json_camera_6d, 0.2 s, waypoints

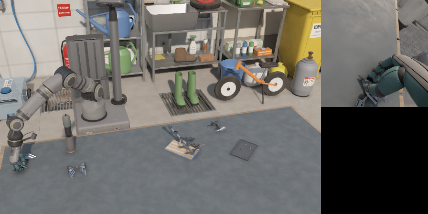R -652 278 1581, 9 66 75, -26 74 -62, 16, tips 13 25 105, 18 54 105, 3 54 105. Base. Camera 1843, 1 -86 -52
{"arm": {"position": [-0.652, 0.278, 1.581], "rotation": [0.960, 0.139, -0.242, -0.263, 0.741, -0.618], "gripper": 0.016, "thumb": [0.013, 0.025, 0.105], "index": [0.018, 0.054, 0.105], "middle": [0.003, 0.054, 0.105]}, "base": [0.000, 0.000, 0.000]}

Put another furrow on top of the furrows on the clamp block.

{"arm": {"position": [-0.653, 0.278, 1.581], "rotation": [0.960, 0.139, -0.243, -0.264, 0.741, -0.618], "gripper": 0.009, "thumb": [0.013, 0.030, 0.105], "index": [0.018, 0.048, 0.105], "middle": [0.003, 0.049, 0.105]}, "base": [0.000, 0.000, 0.000]}
